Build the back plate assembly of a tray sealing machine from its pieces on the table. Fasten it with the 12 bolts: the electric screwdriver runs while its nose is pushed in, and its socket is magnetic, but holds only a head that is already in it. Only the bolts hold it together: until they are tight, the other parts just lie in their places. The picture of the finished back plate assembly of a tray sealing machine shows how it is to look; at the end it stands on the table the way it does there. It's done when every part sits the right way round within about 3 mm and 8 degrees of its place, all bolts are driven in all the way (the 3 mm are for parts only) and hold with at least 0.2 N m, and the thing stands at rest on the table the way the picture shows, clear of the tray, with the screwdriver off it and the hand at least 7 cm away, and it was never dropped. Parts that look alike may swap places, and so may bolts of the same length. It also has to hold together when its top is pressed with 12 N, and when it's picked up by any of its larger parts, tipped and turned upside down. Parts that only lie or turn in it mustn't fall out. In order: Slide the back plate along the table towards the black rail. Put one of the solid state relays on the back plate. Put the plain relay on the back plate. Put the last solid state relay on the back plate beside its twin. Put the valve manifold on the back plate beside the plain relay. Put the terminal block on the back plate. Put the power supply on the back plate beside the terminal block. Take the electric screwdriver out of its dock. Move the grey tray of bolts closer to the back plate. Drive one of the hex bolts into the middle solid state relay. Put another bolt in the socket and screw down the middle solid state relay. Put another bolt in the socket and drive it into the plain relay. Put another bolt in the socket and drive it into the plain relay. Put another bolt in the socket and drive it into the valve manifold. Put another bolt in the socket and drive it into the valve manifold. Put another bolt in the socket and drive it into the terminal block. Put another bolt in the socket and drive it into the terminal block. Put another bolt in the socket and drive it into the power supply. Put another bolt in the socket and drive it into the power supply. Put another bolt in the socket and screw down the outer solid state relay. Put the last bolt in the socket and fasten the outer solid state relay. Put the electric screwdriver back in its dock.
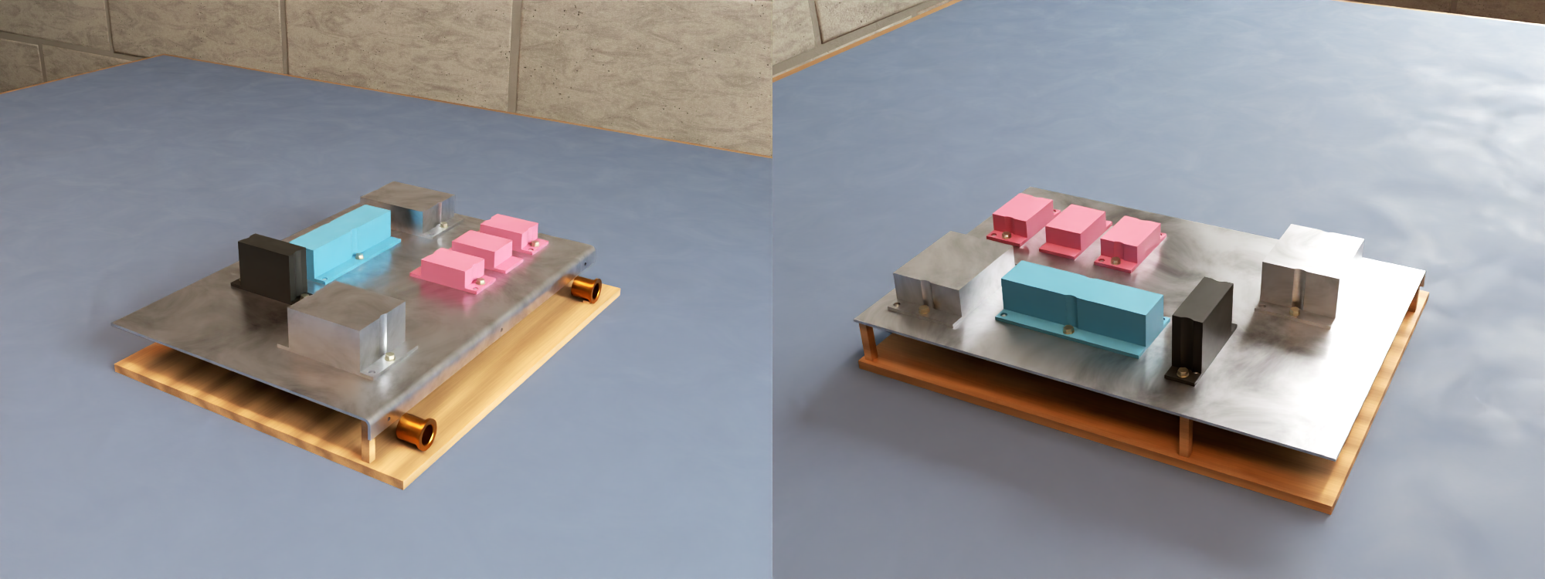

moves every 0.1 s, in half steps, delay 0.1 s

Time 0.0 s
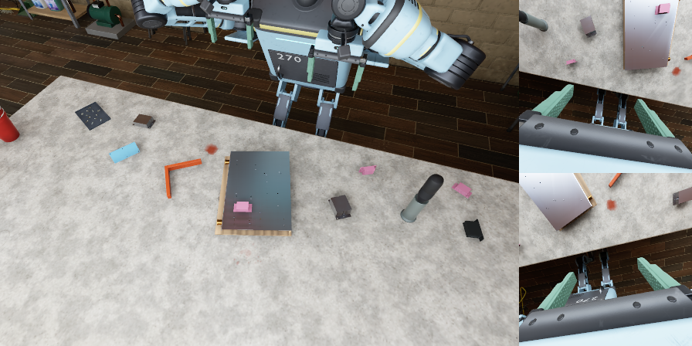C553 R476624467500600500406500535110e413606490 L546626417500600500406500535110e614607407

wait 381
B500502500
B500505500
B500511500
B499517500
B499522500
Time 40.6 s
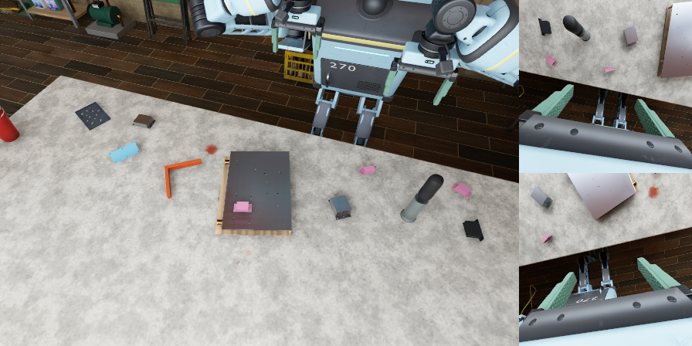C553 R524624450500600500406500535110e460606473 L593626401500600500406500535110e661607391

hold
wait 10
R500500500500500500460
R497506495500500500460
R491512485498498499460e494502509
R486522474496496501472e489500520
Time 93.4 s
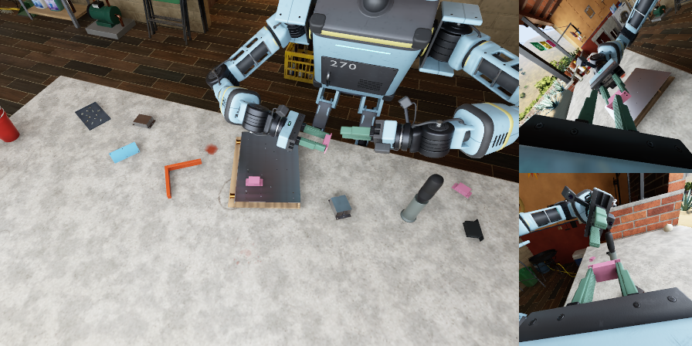C553 R544658393593513465464500407037e462669481 L552645391409522535537578550029e676626392

R500490500495500486500 L493488502573488484500
R507490496497500489500 L488490505559490487500
R517494492498500491500 L481494509544492491500
R530496489 L474500512526496495500
R539498486499500498500 L468502512513498497500
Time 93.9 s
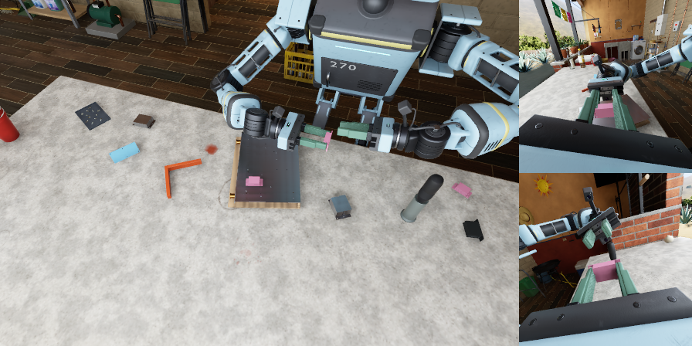C553 R545656393594501465465500406037e466675481 L549642392407512535537529588029e674625391

R541500486e517498475 L468502510
R532502488 L473504509
R523500492 L480504507500500500500
R514502495 L487504503
R506500500
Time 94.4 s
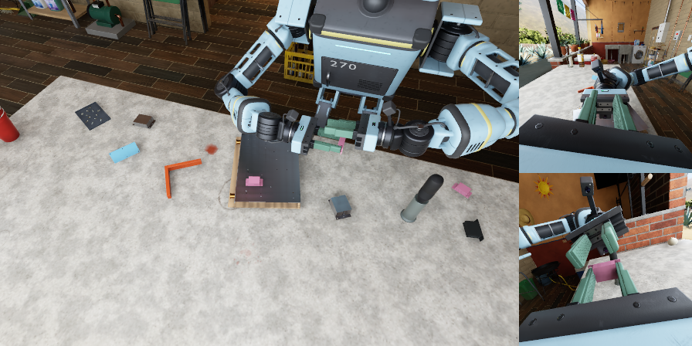C553 R554656389594499465465500406037e470675475 L541643395407511535536523590029e667626389

R502500501
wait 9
L499500502
hold
hold
hold
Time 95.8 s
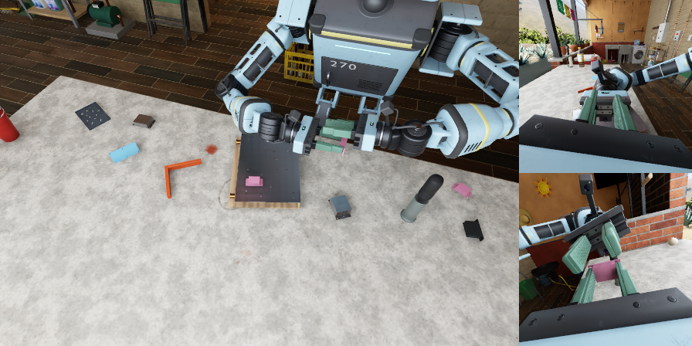C553 R555656389594499465465500406037e470675475 L540643395407511535536523590029e667626389

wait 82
R498500501 L504500499
R489500503 L512498495
R477500508499500502500 L523496492
R465500514 L535496486497502497500
R454502517497498505500 L549500480490502491500
R445510519492498514500 L559504479482504483500
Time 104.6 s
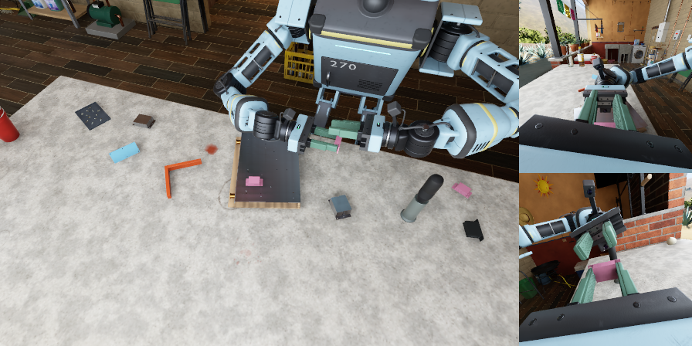C553 R550656391593500464464500407037e468675478 L545643393407512535537524590029e671624390

R442518516485496527500e469472523 L566508478472508474500
R447526513477492539500 L566510476464510466500
R450534509472490551500 L569512475457512460500
R452540508469488556500 L569514475455514457500e506422531
R452540508468484558500 L569516473456518455500e504448524
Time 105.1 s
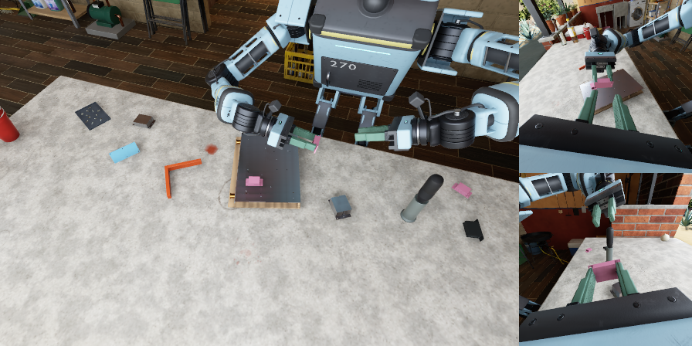C553 R536662395592522468474474407037e461668483 L563645387417545533551537578029e679605397

R450540508470478558500 L572516471457520453500e502468515
R450540508472474559500 L574514472459522452500e498482506
R450538508474472557500 L572512469461526450500e492492500
R448538507476466558500 L572512469464528449500e487500494
R448536507479462556500 L574512470468528450500e486506490
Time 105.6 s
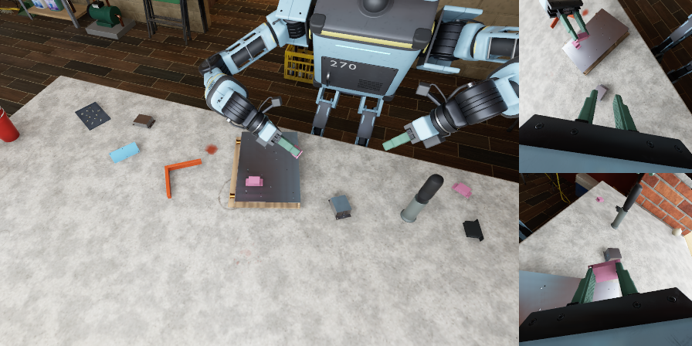C553 R522673397575561474517444419037e457659482 L583649379451585520580534550029e680597400

R451534506482460553500 L572508471471528453500e486508490
R448536507486458552500 L564506476474526456500
R446536508489454551500 L550504482481522464500
R446532510491452549500 L534500488488516474500
R447532511497450549500 L520502493494508484500
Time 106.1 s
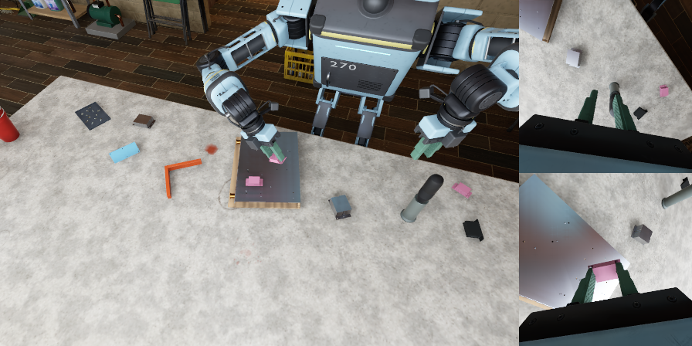C553 R508683399544588486572455446037e457652477 L601650372493600503597506523029e677597399

R447532511500450548500e506476479
R452532510503454542500
R456532509505460535500
R467534506504468526500
R479534503502480517500
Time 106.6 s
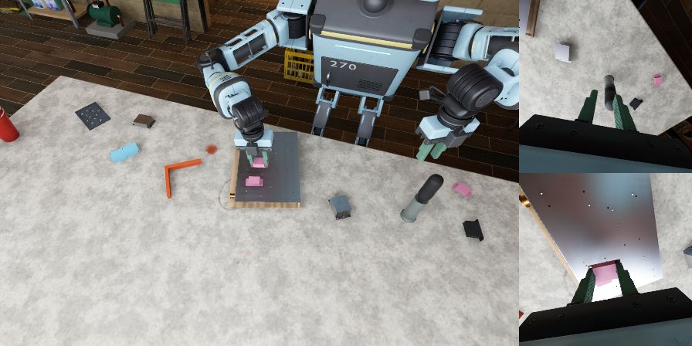C553 R494692402508600498599491486037e458648473 L604651371500600500598500520029e676596399

R489530501502490509500
R496522501
R499514502
hold
hold
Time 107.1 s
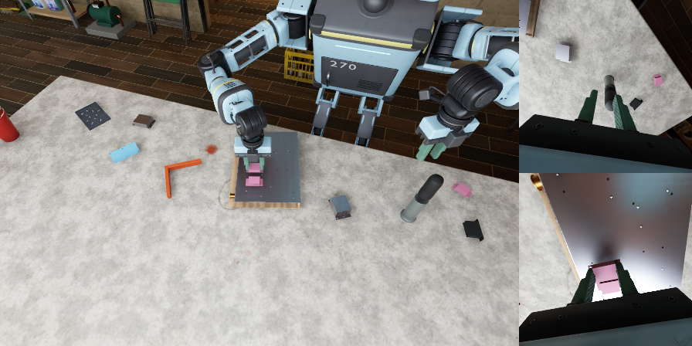C553 R491699402500600500600500496037e459649472 L604651371500600500598500520029e676596399

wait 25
R500502500
R501506498
R501510498502500501500
R498512499
R498512499502502501500
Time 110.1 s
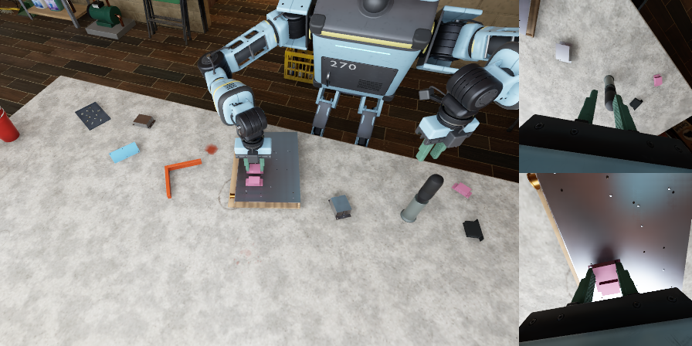C553 R491700402500600500600500496037e459650472 L604651371500600500598500520029e676596399

R498510499
R500508500
hold
R500502500
R500502500
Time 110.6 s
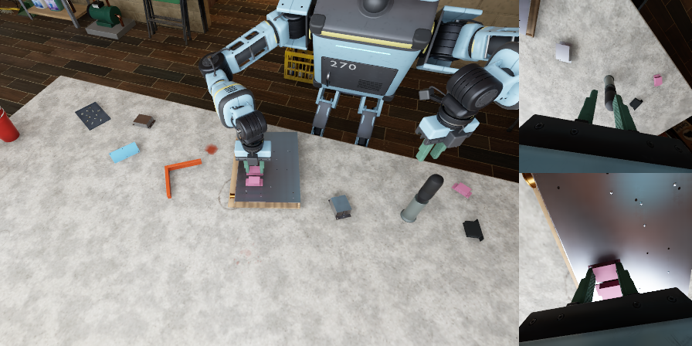C553 R491702402500600501600500495037e459651472 L604651371500600500598500520029e676596399

R502504501
R501504502
hold
R501504502
R499504502
hold
R498504501
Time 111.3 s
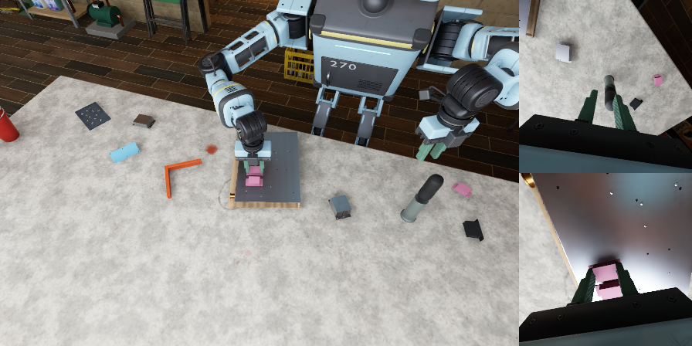C553 R491703402500600501600500495037e459651472 L604651371500600500598500520029e676596399

hold
R498504499
R498506499
hold
R500508500
R499510502500502500500
R499510502500506500500
R499510502502508501500
hold
